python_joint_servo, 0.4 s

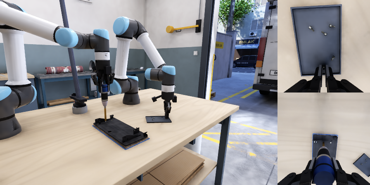R joints 44 3 107 109 89 42, 317 19 215, -1 1 -100, -4 100 1, 35. L joints -8 11 131 142 90 40, 494 347 31, 0 0 -100, -74 67 0, 6. Camera 1067 -408 379, -72 66 -22, 67 74 0
right.servo_j([0.765, 0.048, 1.865, 1.910, 1.552, 0.728])
right.gripper.move(0.035)
left.servo_j([-0.145, 0.186, 2.293, 2.475, 1.567, 0.693])
left.gripper.move(0.006)

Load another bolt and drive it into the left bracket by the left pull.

right.servo_j([0.765, 0.047, 1.863, 1.907, 1.552, 0.728])
right.gripper.move(0.026)
left.servo_j([-0.139, 0.185, 2.291, 2.472, 1.568, 0.699])
left.gripper.move(0.007)
